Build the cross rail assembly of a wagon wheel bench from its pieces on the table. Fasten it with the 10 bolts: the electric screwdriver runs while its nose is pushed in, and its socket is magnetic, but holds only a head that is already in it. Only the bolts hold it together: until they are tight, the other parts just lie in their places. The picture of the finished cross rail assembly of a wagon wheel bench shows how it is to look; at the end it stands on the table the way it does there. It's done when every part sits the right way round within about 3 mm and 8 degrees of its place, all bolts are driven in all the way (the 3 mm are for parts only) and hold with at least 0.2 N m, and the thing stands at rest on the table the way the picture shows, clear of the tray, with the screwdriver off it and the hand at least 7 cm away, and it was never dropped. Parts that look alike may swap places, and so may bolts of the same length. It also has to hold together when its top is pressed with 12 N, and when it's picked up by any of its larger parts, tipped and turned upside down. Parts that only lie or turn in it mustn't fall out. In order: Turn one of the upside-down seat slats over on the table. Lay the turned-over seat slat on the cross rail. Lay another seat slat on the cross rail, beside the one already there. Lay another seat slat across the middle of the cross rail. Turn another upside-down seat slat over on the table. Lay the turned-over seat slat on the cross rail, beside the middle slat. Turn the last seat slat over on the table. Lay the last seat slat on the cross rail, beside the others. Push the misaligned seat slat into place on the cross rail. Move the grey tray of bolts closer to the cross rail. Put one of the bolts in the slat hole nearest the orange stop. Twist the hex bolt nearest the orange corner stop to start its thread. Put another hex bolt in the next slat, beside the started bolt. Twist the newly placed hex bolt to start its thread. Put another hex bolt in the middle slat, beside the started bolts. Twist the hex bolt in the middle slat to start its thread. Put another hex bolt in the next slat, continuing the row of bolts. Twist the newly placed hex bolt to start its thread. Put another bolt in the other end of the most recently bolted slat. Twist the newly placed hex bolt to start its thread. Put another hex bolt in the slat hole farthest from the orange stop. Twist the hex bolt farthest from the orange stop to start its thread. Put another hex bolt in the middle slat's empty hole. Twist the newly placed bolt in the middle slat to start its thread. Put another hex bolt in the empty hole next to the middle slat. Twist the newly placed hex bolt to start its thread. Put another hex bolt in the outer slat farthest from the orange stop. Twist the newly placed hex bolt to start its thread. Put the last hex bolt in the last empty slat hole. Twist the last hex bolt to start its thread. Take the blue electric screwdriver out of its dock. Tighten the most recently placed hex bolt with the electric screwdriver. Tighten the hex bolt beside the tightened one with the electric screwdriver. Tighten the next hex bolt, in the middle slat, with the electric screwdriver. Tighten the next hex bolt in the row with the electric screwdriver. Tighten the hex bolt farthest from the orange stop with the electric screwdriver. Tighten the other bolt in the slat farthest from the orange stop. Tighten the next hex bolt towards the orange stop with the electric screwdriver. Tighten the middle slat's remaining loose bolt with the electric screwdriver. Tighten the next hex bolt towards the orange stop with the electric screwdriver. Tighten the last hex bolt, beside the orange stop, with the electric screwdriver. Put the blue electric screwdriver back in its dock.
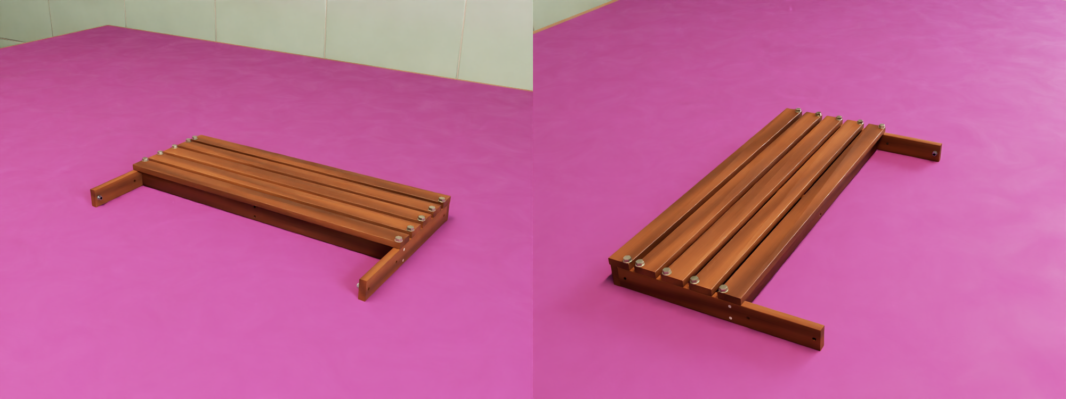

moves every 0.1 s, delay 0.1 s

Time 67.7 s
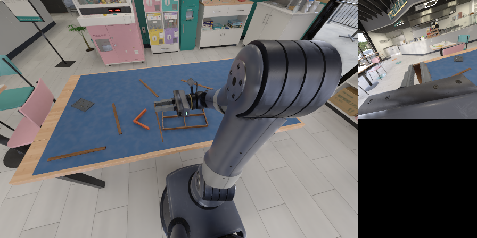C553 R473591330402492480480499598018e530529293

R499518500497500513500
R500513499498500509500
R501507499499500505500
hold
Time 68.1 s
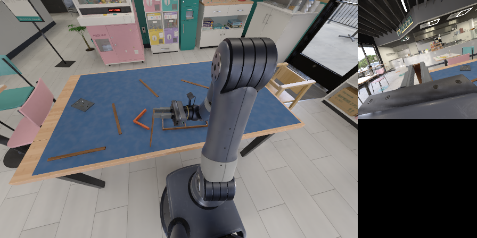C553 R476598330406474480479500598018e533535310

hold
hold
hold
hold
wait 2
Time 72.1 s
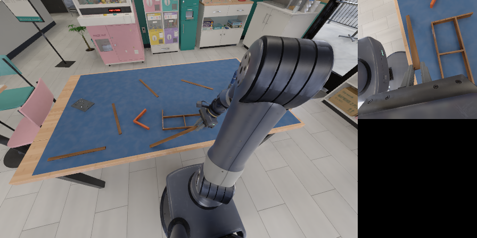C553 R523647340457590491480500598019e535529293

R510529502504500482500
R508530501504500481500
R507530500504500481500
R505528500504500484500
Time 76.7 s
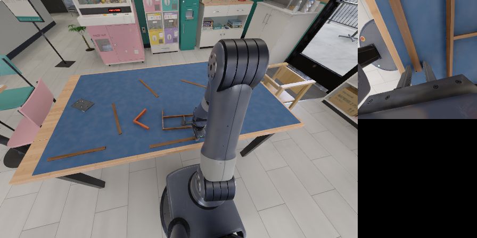C553 R522671339500600499479501598032e526534307

R456483490
R453483489
R457490491
R467505493
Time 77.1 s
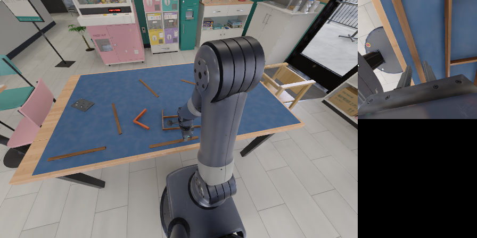C553 R503665336501600500479500598032e518532298

R477515495
R490517498
R498514499
hold
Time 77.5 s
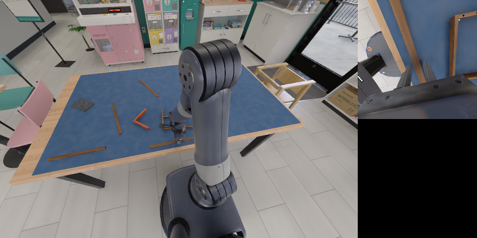C553 R497671334500600500479501598032e512535304

hold
hold
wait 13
R501501500
R501502500
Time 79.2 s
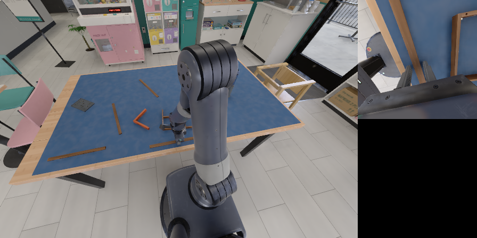C553 R497672334500600500479500598032e512535305

R500503499
R500502499
R501501499
R501500500500500500495
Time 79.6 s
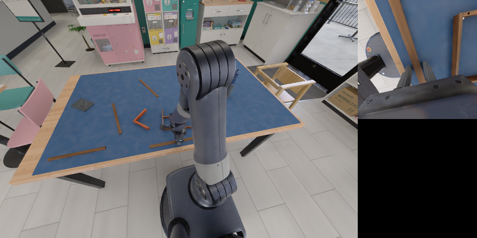C553 R497673334500600500479500598032e512536306

hold
R500500500500500500495
R501500500500500500495
R501500500500500500495
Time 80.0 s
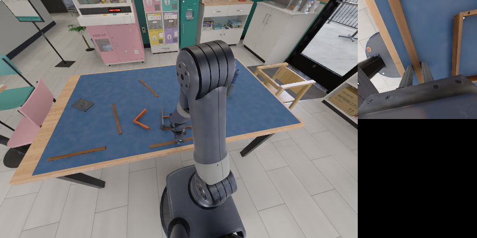C553 R497673334500600499479501598022e512536306

R501499499500500500495
R500499499500500500495
hold
R500500500500500500495
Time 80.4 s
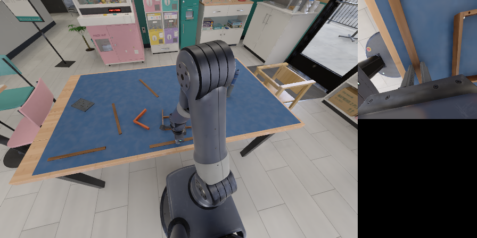C553 R497673334500600499479501598018e512536306

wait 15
R501497500
R502488501
R504479505
R509472515500501500500
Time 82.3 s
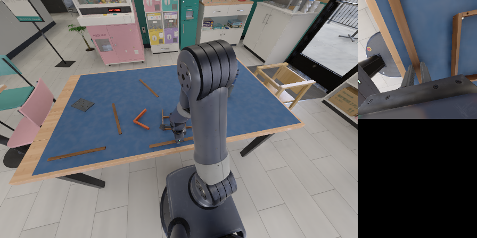C553 R502670336500600499478501598018e518534303

R514472526500502500500
R519481536500504500500
R522491542500505500500
R524497545500505500500
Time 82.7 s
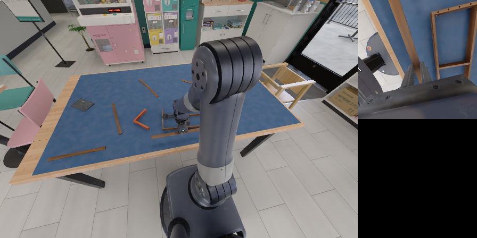C553 R504660347500600499484501599018e520533302

R523502543501504500500
R519510536501503499500
R513517525501502499500
R507518512
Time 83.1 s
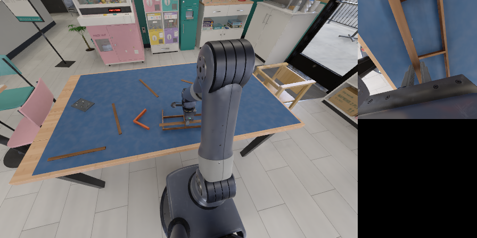C553 R513662364500600499489501599018e522538314

R503514504
R501507500
hold
hold
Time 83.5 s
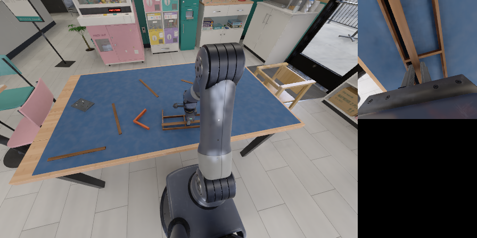C553 R518668368500600500489500599018e526541319

hold
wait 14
R500500499499501501500
R500501499499501502500
hold
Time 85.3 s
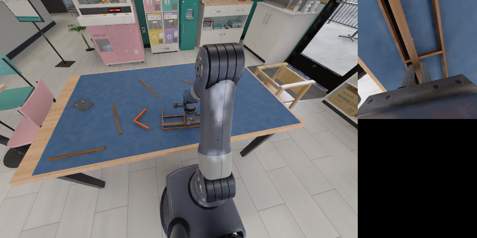C553 R514668366499600499491501600018e523541317

R501501499
hold
hold
R500500500
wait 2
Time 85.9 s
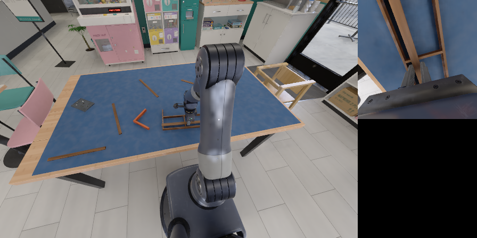C553 R514668366499600499491501600018e523541318

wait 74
R501500499500500500515
R501500499500500500505
hold
R500499500
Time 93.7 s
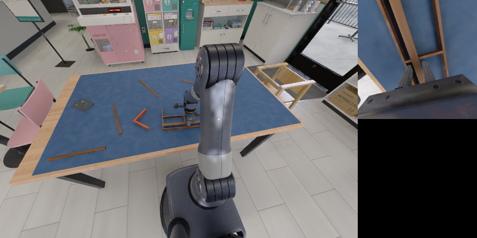C553 R518669368499600499490501599023e527541320

hold
hold
R499495499
R496486498
R486479496501501500509
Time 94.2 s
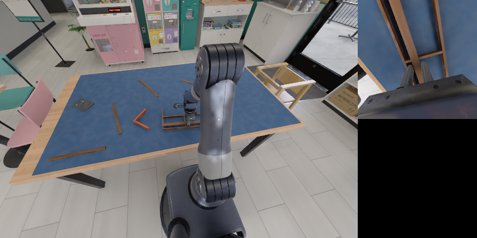C553 R517667368499600499490501599023e526540317

R471477494501502500500
R461481492502503500500
R454486492503505500500
R453492491503507499500
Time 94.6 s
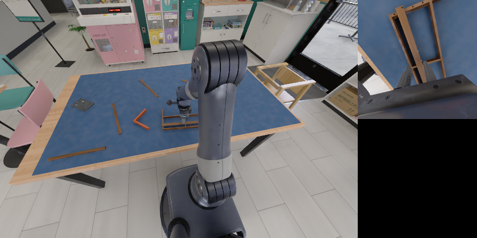C553 R500658364499600502494498600032e516536308

R452493491504507499500
R454494491504507500500
R454494491504507500500
R454494491504507499500
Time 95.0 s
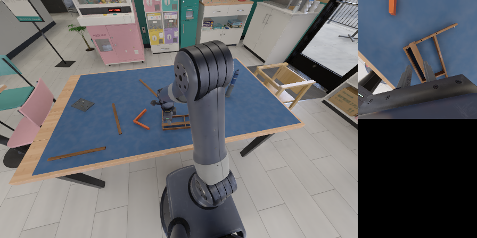C553 R479655360502600508505492600032e507536304

R453493491504507499500
R453493490503507500500
R453493490503507500500
R454493491504507499500
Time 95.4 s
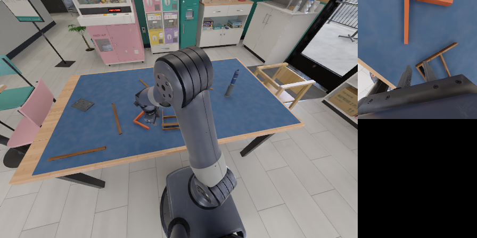C553 R458652356505599513516486598032e498538301

R453493491504507499500
R454493490504507500500
R454493490504507500500
R454493490504507499500
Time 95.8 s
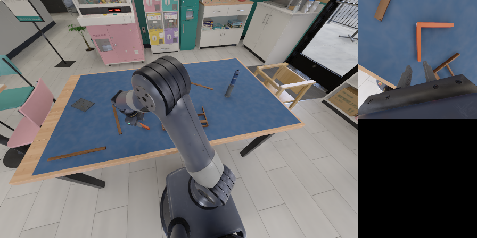C553 R437649352509598519526479594032e486543299

R453494490504507499500
R453494491504507499500
R454493491504507499500
R452493491504507499500
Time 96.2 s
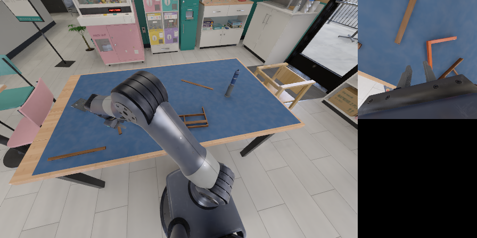C553 R418646350513596524535472590032e476551300

R454493491504506500500
R454493490503506500500
R457493490503505499500
R463494492
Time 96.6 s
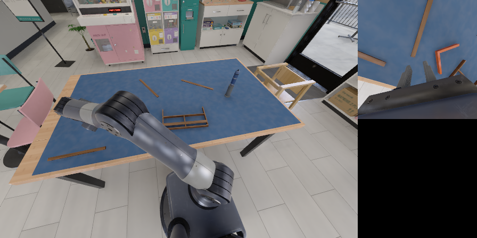C553 R398643345517594528543467584032e462566298

R473496494501501500500
R485497497
R495499499
hold
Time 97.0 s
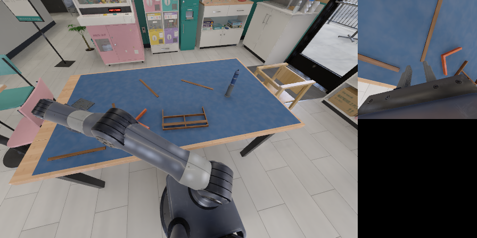C552 R386639346519594529546466582032e454572300

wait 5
R501499499
hold
hold
hold
hold
R501499500
hold
hold
hold
